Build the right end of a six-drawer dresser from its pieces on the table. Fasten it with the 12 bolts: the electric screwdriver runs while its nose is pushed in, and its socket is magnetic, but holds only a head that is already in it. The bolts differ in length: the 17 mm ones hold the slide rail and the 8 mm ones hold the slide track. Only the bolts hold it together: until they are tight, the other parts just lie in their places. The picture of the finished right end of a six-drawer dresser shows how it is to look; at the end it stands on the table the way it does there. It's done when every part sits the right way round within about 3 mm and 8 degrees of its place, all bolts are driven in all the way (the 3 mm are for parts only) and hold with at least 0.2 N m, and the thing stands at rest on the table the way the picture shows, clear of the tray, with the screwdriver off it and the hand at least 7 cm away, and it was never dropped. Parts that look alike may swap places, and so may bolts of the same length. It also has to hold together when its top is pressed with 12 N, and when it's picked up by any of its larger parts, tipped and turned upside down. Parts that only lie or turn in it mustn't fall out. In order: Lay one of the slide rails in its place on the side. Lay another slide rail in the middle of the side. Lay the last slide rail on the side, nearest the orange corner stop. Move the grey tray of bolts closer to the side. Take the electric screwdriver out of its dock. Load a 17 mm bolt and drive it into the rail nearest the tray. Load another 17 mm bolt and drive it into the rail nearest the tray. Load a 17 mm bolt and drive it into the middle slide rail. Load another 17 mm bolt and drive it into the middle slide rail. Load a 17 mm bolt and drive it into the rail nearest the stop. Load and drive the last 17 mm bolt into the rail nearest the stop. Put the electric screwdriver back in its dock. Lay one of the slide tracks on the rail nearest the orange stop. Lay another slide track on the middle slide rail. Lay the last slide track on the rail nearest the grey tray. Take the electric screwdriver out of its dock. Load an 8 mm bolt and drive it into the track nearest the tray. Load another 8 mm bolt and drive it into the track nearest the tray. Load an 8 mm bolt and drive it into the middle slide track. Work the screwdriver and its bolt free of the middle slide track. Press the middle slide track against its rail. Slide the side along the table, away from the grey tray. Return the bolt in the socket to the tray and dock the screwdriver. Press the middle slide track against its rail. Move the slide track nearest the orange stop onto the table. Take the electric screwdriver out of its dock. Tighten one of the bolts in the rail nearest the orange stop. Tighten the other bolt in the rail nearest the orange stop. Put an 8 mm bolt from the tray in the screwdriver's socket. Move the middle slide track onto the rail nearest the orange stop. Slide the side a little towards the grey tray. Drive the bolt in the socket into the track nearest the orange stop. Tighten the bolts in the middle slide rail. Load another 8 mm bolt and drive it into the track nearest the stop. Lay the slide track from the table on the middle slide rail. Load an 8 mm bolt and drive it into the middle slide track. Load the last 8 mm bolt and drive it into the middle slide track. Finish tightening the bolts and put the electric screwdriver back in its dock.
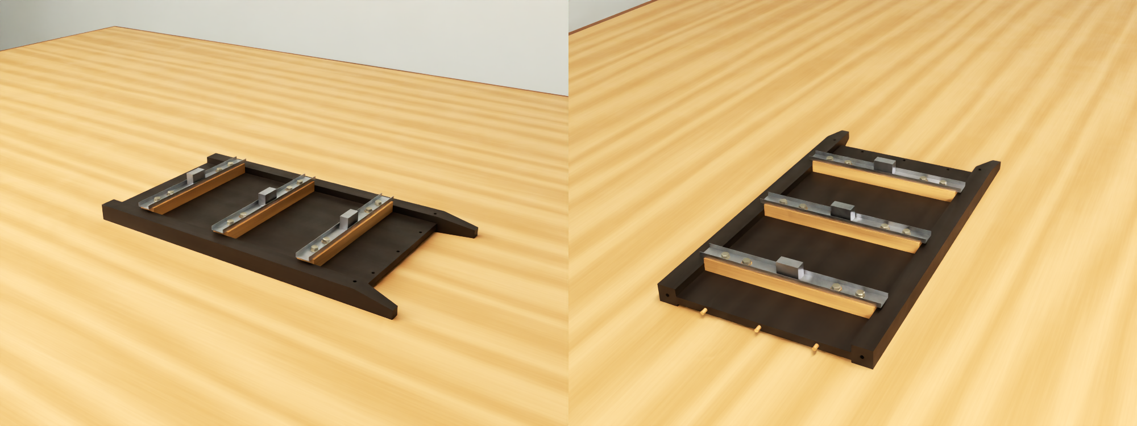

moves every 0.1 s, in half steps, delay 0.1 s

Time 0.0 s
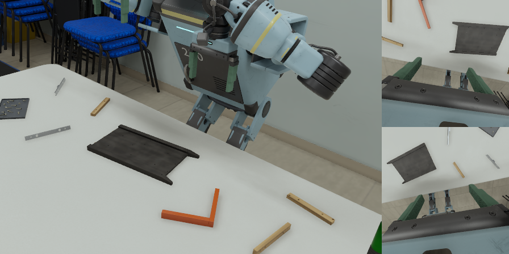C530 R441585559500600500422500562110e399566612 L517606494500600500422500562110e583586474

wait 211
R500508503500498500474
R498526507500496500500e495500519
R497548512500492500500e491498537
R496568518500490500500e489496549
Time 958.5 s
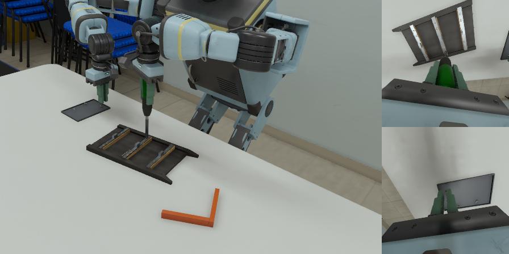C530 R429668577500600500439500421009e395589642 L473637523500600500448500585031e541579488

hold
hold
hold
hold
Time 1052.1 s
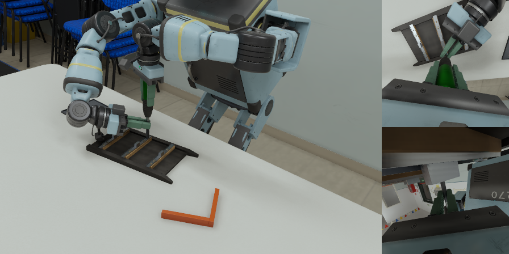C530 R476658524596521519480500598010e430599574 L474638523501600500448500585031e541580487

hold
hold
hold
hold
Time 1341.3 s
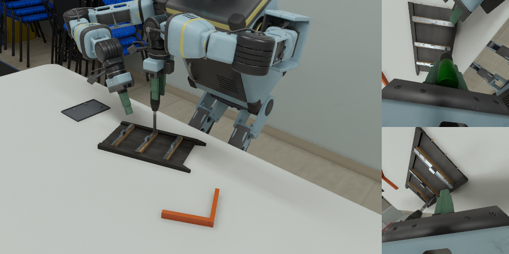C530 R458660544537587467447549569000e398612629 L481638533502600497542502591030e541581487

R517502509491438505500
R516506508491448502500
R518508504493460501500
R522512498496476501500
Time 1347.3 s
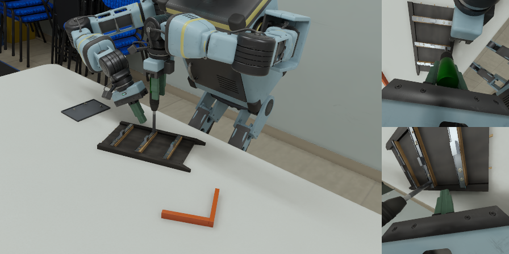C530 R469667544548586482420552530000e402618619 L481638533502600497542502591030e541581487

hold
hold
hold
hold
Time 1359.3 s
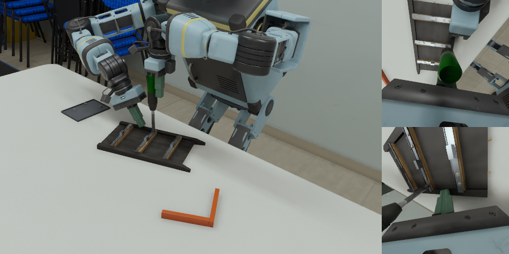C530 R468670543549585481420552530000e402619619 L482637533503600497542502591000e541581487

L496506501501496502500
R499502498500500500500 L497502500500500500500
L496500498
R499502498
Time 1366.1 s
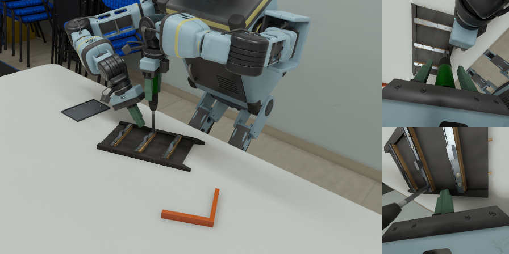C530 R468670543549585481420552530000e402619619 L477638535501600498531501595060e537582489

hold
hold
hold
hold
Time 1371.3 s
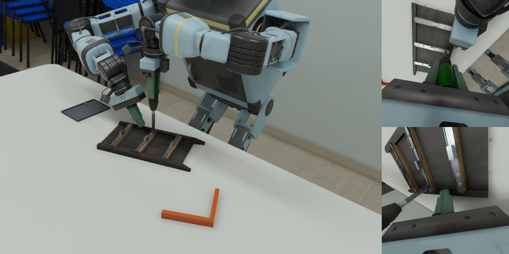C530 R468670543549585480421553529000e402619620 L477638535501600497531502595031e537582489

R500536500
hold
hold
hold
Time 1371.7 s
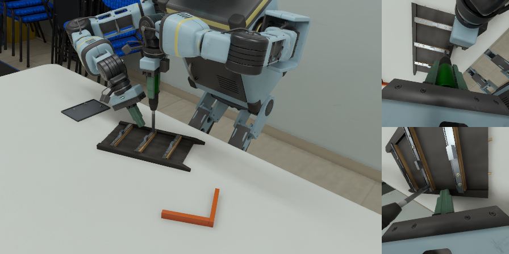C530 R468670543550584480421554529000e402619620 L477638535502600497531502595031e537582489

hold
hold
hold
hold
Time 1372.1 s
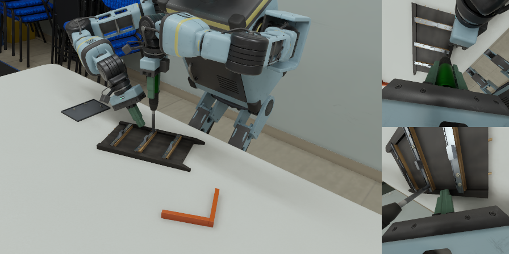C530 R468670543550584480421554529000e402619620 L477638535502600497531502595030e537582489

L499500498
hold
L499500498503500500500
hold
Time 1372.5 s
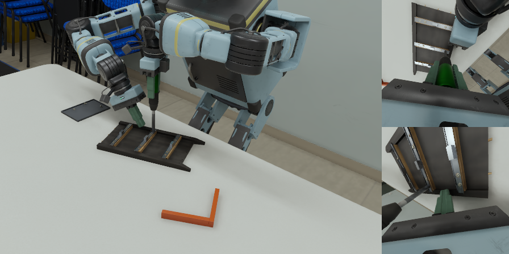C530 R468670543550584480421554529000e402619620 L477638535502600497531502595031e537582489

hold
L499502498
L499500498
hold
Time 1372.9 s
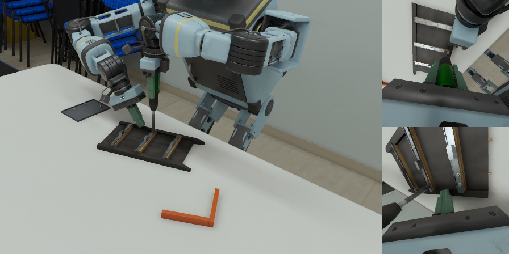C530 R468670543550584480421554529000e402619620 L477638535502600497531502595031e537582489

hold
hold
hold
hold
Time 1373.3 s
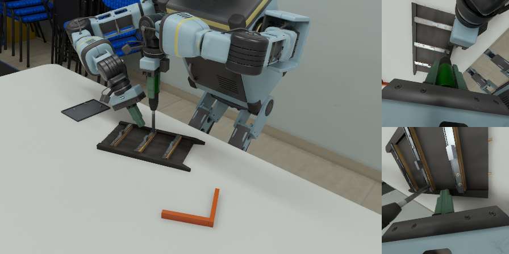C530 R468670543550584480421554529000e402619620 L477638535502600497531502595030e537582489

hold
hold
hold
hold
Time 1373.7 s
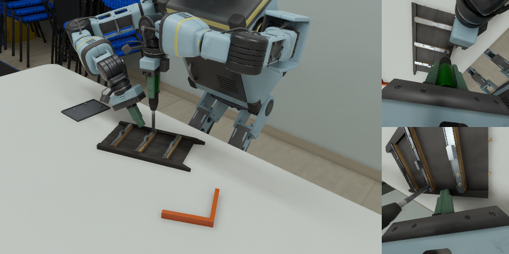C530 R468670543550584480421554529000e402619620 L477638535502600497531502595030e537582489

hold
hold
L497502500
hold
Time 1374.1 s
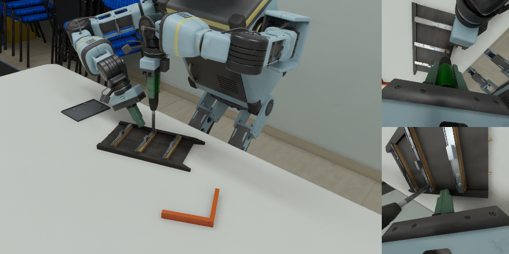C530 R468670543550584480421554529000e402619620 L477638535502600497531502595031e537582489

hold
L499502498
hold
hold
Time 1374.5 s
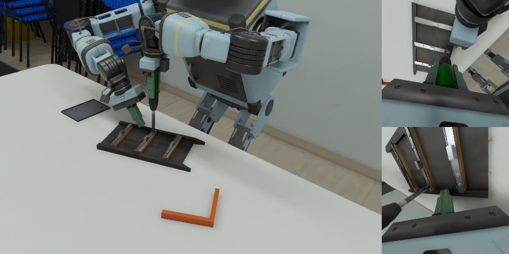C530 R468670543550584480421554529000e402619620 L477637535502600497531502595030e537582489

hold
hold
L496502495506500501500
L495502491510500500500
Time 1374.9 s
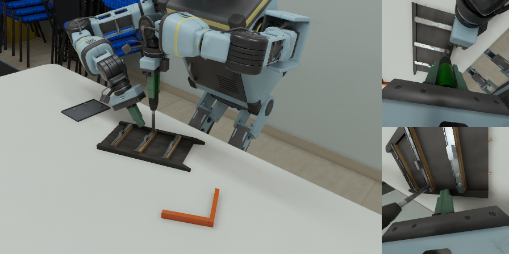C530 R468670543550584480421554529000e402619620 L477637535502600497531502595031e537582489

L494502489512498499500
L494500489512500499500
L494502492
L495500494
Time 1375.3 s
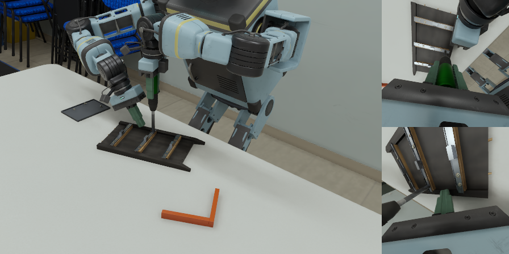C530 R468670543550584480421554529000e402619620 L477637534503600501531498595030e538583489

hold
hold
hold
hold
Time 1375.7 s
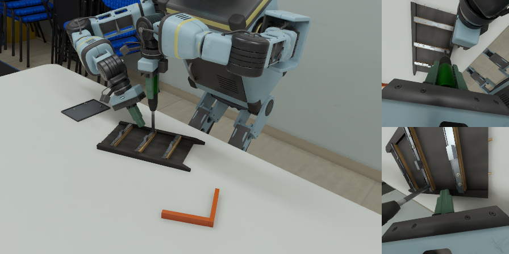C530 R468670543550584480421554529000e402619620 L477637534503600501531498595031e538583489

L496502495
L496500495
L497502492508498501500
L495504487512498499500
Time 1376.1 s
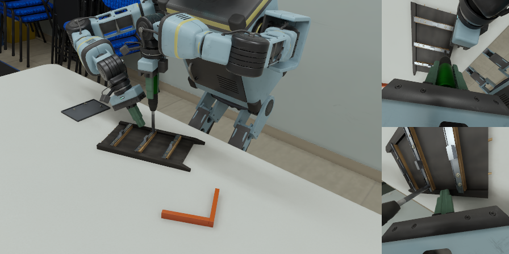C530 R468670543550584480421554529000e402619620 L477637534503600501531498595031e537583489

L492502483514498499500e512508493
L492504481516500498500
L494504482
L495504484513498500500
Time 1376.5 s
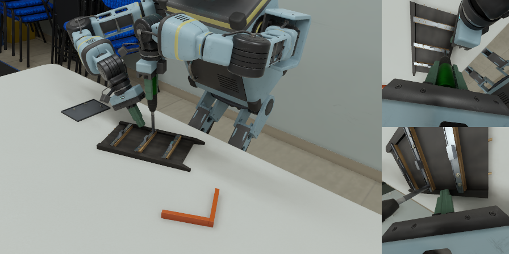C530 R468670543550584479421554529000e402619620 L476637532505600505531494595031e538583488

hold
hold
hold
hold
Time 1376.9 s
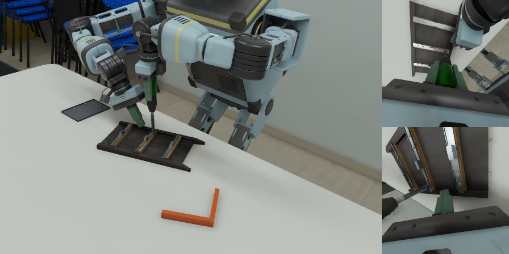C530 R468670543550584480421554529000e402619620 L476637532506600508531491595031e539584488

hold
L497506492
L498504494
hold
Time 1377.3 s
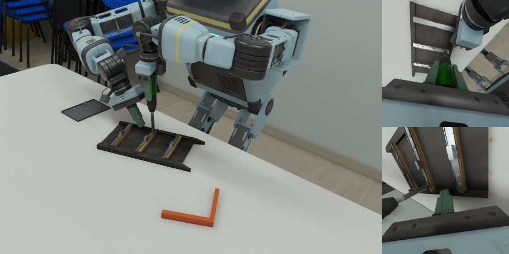C530 R468670543550584480421554529000e402619620 L476637531505600508531491595031e539585488

hold
L497504492
hold
hold
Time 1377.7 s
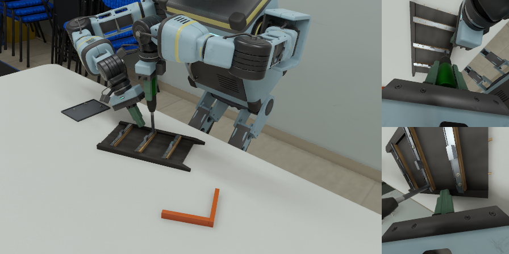C530 R468670543550584480421554529000e402619620 L476637531506600508531490595031e539584488

hold
hold
hold
hold
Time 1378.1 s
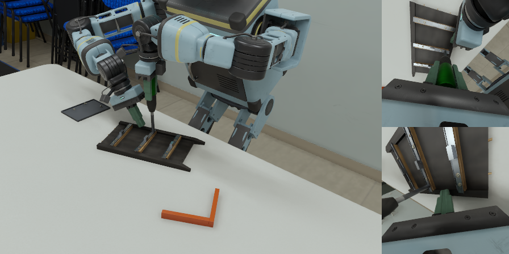C530 R468670543550584480421554529000e402619620 L476637531505600508531490595030e539585488

hold
hold
hold
hold
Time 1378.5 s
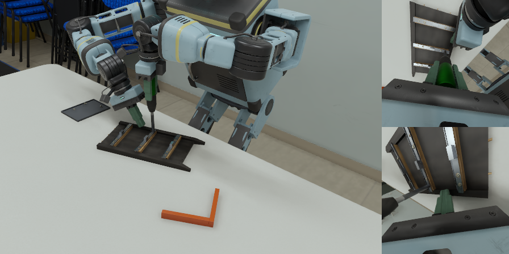C530 R468670543550584480421554529000e402619620 L476637531505600508531490595030e539585488

hold
hold
hold
hold
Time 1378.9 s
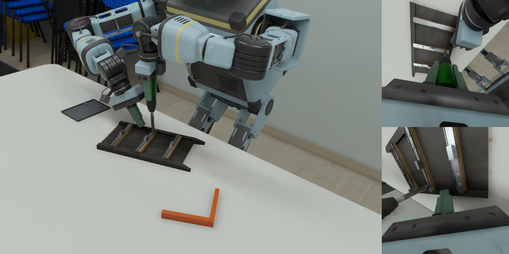C530 R468670543550584480421554529000e402619620 L475637531505599509531490595031e539585488

hold
hold
hold
hold
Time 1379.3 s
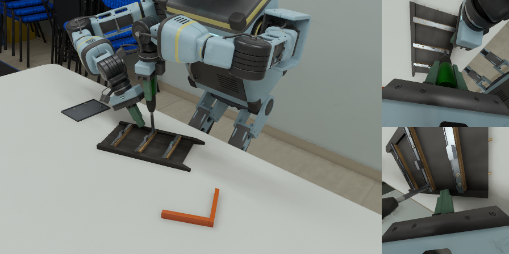C530 R468670543550584480421554529000e402619620 L475637531505599509530490595030e539585488

hold
hold
hold
hold
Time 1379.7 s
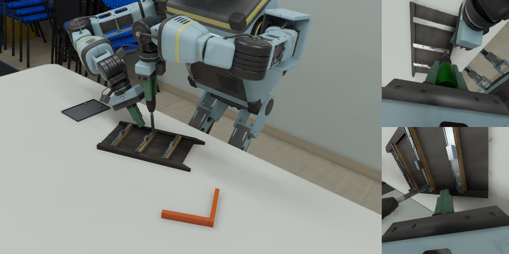C530 R468670543550584480421554529000e402619620 L475637531505599509530490595031e539585488

L502502499501500502500
L505500506497500502500
L505498509496500501500
L503498508498500501500
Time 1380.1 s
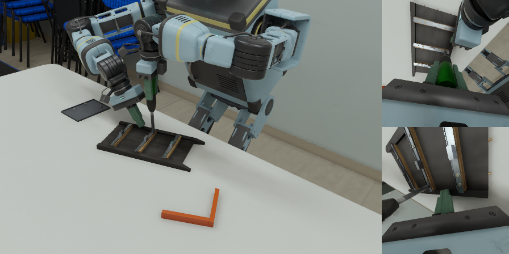C530 R468670543550584480421554529000e402619620 L476637532504600506531494595030e539584488

L502496506498500501500
L503494508498500501500
L501492504500498500500
hold
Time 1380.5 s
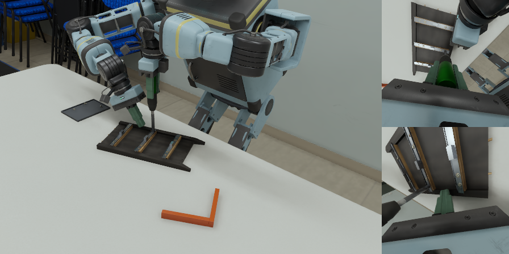C530 R468670543550584480421554529000e402619620 L477637534503600501531498595030e538583488

hold
hold
hold
hold
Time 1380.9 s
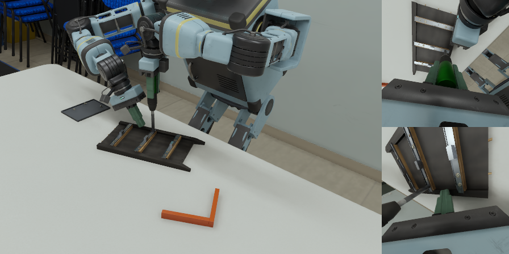C530 R468670543550584480421554529000e402619620 L477637534503600501530498595030e538582489

L498494501
hold
hold
hold
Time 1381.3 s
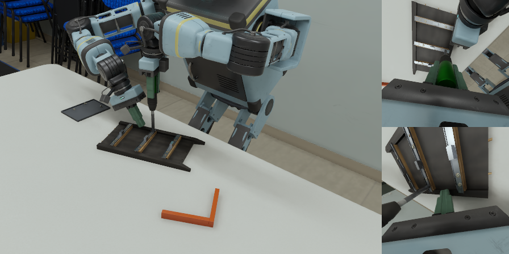C530 R468670543550584480421554529000e402619620 L477637534503600501530498595030e538582489

hold
hold
hold
hold
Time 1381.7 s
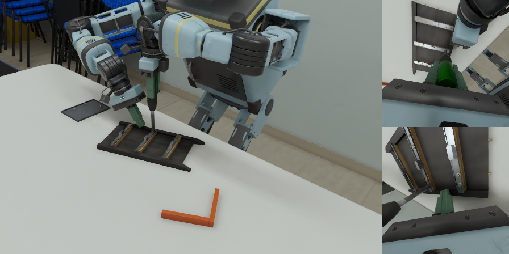C530 R468670543550584480421554529000e402619620 L477637534503600501530498595030e538582489

hold
hold
hold
hold
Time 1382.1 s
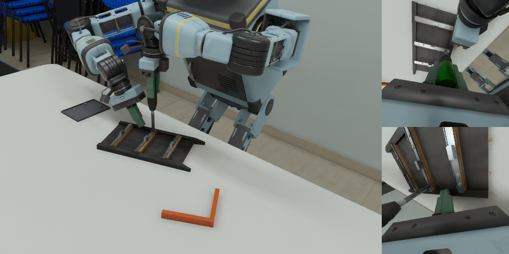C530 R468670543550584480421554529000e402619620 L477636534503600501530498595031e538582489

hold
hold
hold
hold
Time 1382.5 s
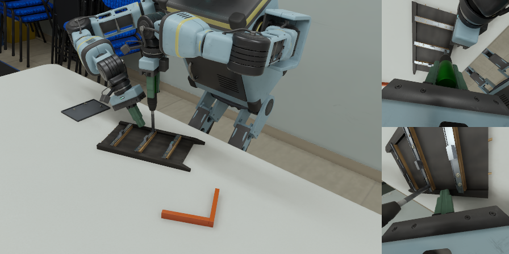C530 R468670543550584480421554529000e402619620 L477636534503600501530498595031e538582489

hold
hold
hold
hold
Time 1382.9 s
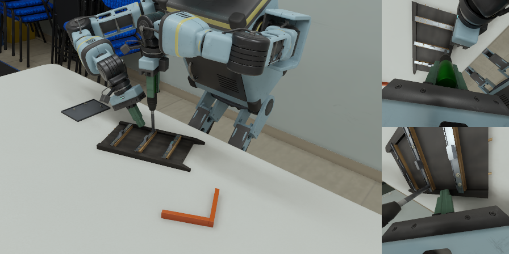C530 R468670543550584480421554529000e402619620 L477636534503600501530499595030e538582489

hold
hold
L497500500
L497498500
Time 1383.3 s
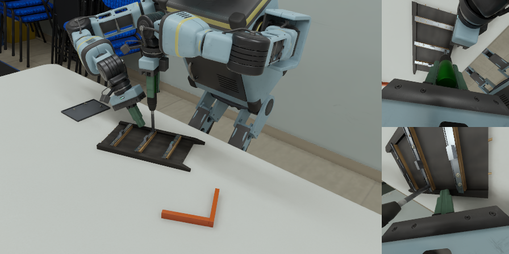C530 R468670543550584480421554529000e402619620 L477636534503600501530498595030e538582489

L498500501
L498498501
hold
hold
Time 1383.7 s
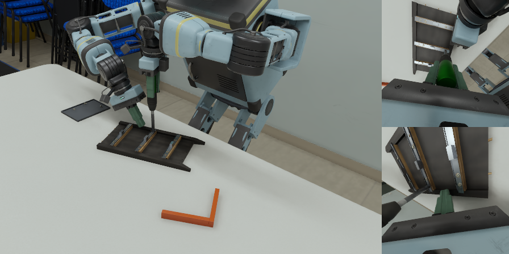C530 R468670543550584480421554529000e402619620 L477636534503600501530498595031e538582489

hold
hold
hold
hold
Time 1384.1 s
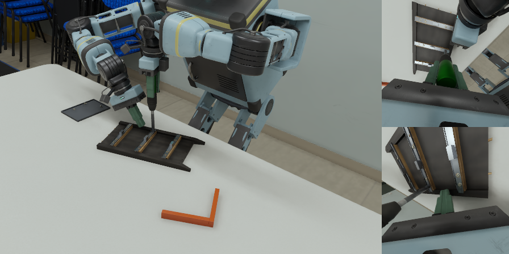C530 R468670543550584480421554529000e402619620 L477636534503600501530499595031e538582489

hold
hold
hold
hold
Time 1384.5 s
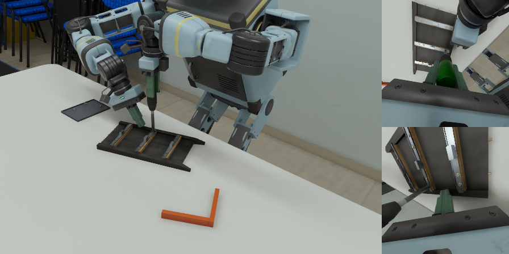C530 R468670543550584480421554529000e402619620 L477636534503600501530499595030e538582489

L497500500
hold
hold
hold
